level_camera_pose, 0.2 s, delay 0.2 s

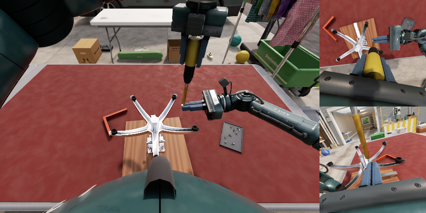R 95 382 353, -99 16 0, 0 0 100, 2. L 85 191 348, -1 100 -3, 93 0 -36, 34. Base. Head 0 47. Camera 598, 0 73 68, 100 0 0
R524596338401516500500500600002 L521548337499600497593500464034 B500500500 E500500

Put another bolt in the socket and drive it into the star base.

R524596338401516500500500600000 L522547337500600497600500497000
